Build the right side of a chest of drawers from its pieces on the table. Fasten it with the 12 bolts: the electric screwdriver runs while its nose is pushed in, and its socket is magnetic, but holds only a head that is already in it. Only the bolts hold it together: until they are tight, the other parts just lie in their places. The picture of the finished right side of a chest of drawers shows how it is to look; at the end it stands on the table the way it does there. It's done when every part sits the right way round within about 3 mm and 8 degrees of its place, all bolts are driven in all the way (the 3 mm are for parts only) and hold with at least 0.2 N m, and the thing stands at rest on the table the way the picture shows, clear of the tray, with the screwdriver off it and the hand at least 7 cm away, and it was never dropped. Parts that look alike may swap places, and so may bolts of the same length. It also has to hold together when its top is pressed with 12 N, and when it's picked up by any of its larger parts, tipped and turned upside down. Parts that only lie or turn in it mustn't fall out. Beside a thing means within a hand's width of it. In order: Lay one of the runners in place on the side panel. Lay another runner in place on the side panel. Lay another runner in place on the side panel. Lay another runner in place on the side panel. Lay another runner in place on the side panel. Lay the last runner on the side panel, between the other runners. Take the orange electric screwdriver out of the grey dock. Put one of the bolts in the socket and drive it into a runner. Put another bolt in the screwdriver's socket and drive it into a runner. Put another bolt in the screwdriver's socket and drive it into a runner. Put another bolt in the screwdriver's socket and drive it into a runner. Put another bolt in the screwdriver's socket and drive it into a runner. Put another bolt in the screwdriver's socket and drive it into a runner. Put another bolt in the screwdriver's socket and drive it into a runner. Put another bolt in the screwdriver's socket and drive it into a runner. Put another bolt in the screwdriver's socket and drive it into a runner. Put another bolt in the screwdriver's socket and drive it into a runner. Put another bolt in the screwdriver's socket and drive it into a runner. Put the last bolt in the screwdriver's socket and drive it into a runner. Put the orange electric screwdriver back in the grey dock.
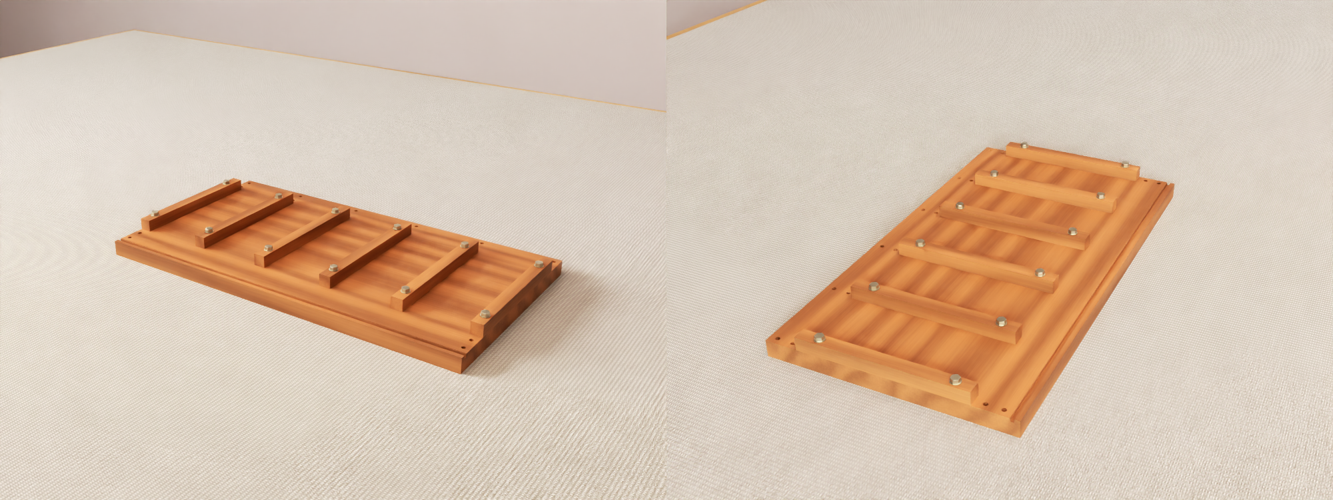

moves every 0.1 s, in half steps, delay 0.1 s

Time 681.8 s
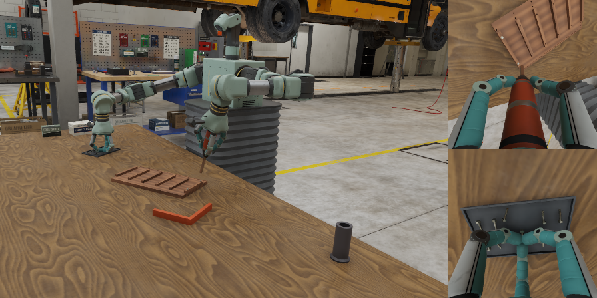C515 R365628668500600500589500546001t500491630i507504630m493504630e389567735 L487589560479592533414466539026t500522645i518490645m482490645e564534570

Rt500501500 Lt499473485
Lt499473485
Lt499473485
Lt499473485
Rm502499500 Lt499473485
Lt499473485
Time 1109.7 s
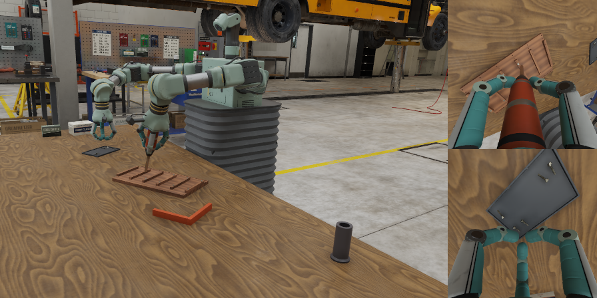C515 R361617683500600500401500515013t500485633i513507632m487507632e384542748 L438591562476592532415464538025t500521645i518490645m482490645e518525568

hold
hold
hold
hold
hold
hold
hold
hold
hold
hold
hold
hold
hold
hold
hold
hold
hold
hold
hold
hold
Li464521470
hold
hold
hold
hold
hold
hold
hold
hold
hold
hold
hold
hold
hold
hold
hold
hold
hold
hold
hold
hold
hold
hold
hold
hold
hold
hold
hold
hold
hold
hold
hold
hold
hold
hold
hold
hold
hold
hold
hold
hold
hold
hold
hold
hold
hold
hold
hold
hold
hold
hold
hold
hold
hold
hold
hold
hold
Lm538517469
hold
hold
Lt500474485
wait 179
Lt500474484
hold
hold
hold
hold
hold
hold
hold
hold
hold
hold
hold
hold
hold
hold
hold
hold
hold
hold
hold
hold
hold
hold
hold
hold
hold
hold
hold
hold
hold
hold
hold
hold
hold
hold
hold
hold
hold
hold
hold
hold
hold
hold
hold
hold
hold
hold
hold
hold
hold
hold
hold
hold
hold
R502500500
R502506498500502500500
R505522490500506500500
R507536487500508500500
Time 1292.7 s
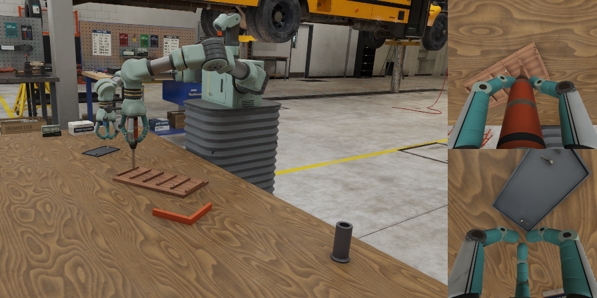C515 R364617688500600500404500528014t500485633i513508633m487508632e385544754 L419589579498600500411498545025t500521645i517490645m482490645e490511582

Lt501475485
Lt501475485
Lt501475485
Lt501475485
Lt501475485
Lt501475485
Lt501475485
Lt501475485m537518470
Lt501475485
Lt501475485
L502498500t501475485
L500502498t501475485
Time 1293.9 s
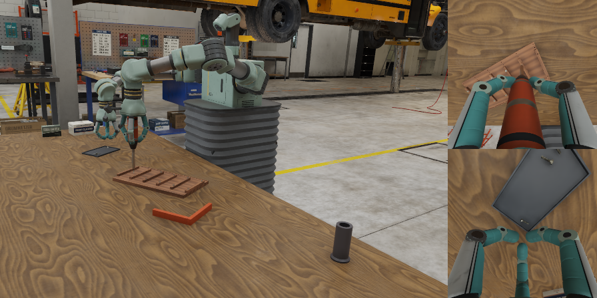C515 R364617688500600500404500528014t500485633i513508633m487508632e385544754 L419589579498600500411498545025t500521645i517490645m482490645e490511582

L498506496t501475485
L498508498t501475485
L500506498t501475485
L502502500t501475485
Lt501475485
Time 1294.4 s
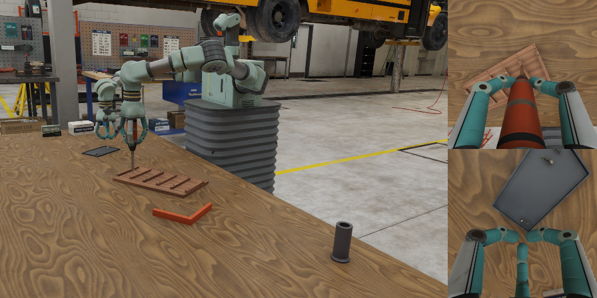C515 R364617688500600500404500528014t500485633i513508633m487508632e385544754 L419591578498600500411498545025t500521645i517490645m482490645e489513582

Lt501475485
Lt501475485
Lt501475485
Lt501475485
Lt501475485
Lt501475485
Lt501475485
L502498502t501475485
L504502500t501475485
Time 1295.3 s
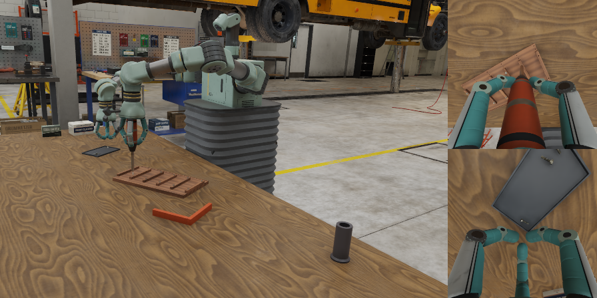C515 R364617688500600500404500528014t500485633i513508633m487508632e385544754 L419591578498600500411498545025t500521645i517490645m482490645e489513582

L504504500t501475485
L504504500t501475485
L502500502t501475485i463518470
L502500502t501475485
Lt501475485
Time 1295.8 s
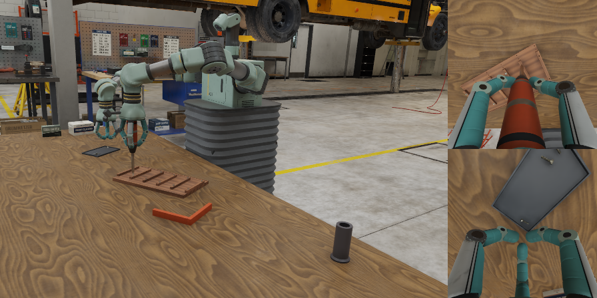C515 R364617688500600500404500528014t500485633i513508633m487508632e385544754 L419592578498600500410498545025t500521645i517490645m482490645e489514582

Lt501475485
Lt501475485
Lt501475485
Lt501475485
Lt501475485
Lt501475485
Lt501475485
Lt501475485
Lt501475485
Lt501475485
Lt501475485
Lt501475485
Lt501475485
Lt501475485
Lt501475485
Lt501475485
Lt501475485
Lt501475485
Lt501475485
Lt501475485
Lt501475485
Lt501475485
Lt501475485
Lt501475485
Lt501475485
Lt501475485
Lt501475485
Lt501475485
Lt501475485i463519470
Lt501475485
Lt501475485
Lt501475485
Lt501475485
Lt501475485
Lt501475485m537517470
Lt501475485
Lt501475485
Lt501475485
Lt501475485
Lt501475485
L504500500
L504504500
L504506500
L504506500
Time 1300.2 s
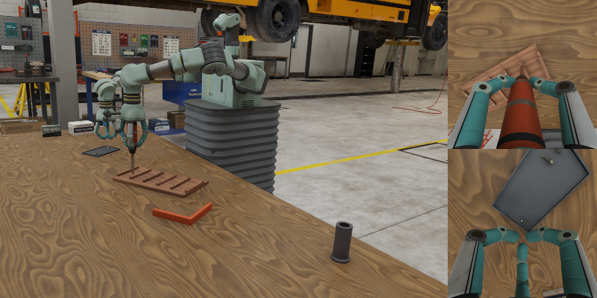C515 R364617688500600500404500528014t500485633i513508633m487508632e385544754 L419593578498600500411498545025t500521645i517490645m482490645e489514582

hold
L502500502
hold
hold
hold
hold
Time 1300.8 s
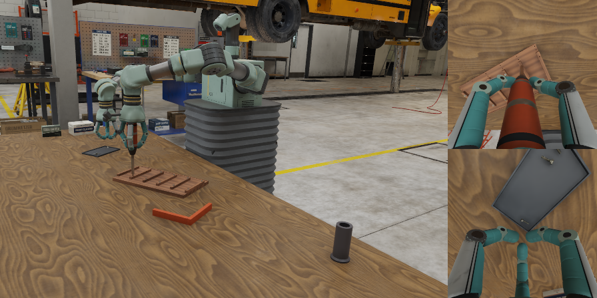C515 R364617688500600500404500528014t500485633i513508633m487508632e385544754 L419594578497600500411498545025t500521645i517490645m482490645e488515582

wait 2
L504500500
L504504502
L504508502
L504510502
L502512500
hold
L502510500
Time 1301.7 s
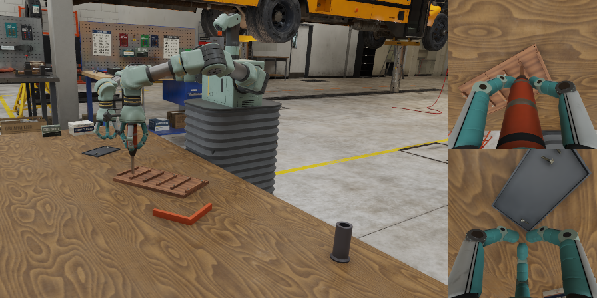C515 R364617688500600500404500528014t500485633i513508633m487508632e385544754 L419595578497600499410498544025t500521645i517490645m482490645e488515582

hold
R502498500
hold
L504508500
hold
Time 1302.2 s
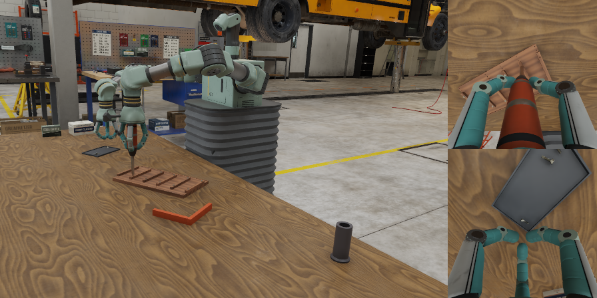C515 R364617688500600500404500528014t500485633i513508633m487508632e385544754 L419595578498600500410498545025t500520645i517490645m482490645e488516582

hold
L504508502
hold
hold
hold
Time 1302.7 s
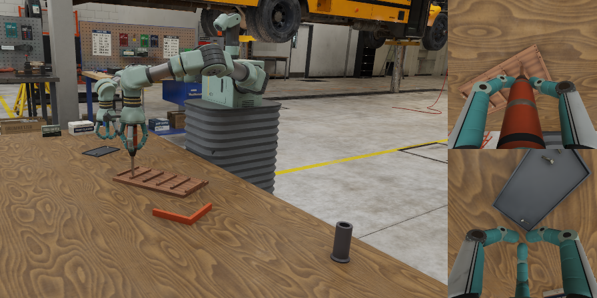C515 R364617688500600500404500528014t500485633i513508633m487508632e385544754 L419596578497600499410498544025t500520645i517490645m482490645e488516582

L504508500
hold
hold
hold
hold
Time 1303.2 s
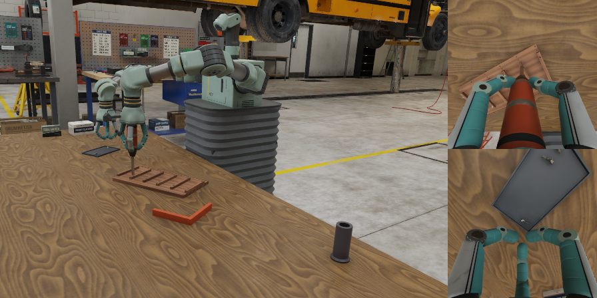C515 R364617688500600500404500528014t500485633i513508633m487508632e385544754 L419596578497600499410498544025t500520645i517490645m482490645e488516582

hold
hold
L502508502
hold
hold
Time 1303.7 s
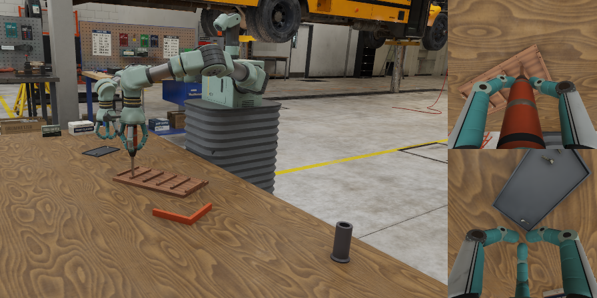C515 R364617688500600500404500528014t500485633i513508633m487508632e385544754 L419596578497600499410498544025t500520645i517490645m482490645e488516582

hold
L504508500
hold
hold
R502498500
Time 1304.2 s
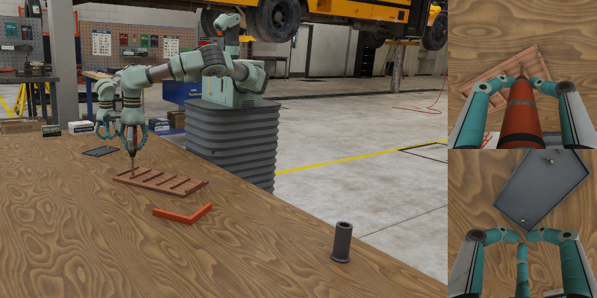C515 R364617688500600500404500528014t500485633i513508633m487508632e385544754 L419596578498600499410498544025t500520645i517490645m482490645e488516582

hold
hold
hold
L504508500
hold
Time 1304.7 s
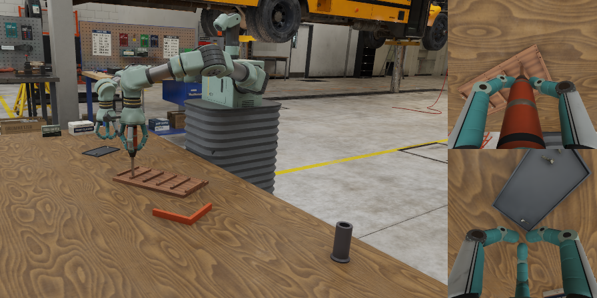C515 R364617688500600500404500528014t500485633i513508633m487508632e385544754 L419596578497600499410498544025t500520645i517490645m482490645e488516582

hold
hold
hold
L502508500
hold
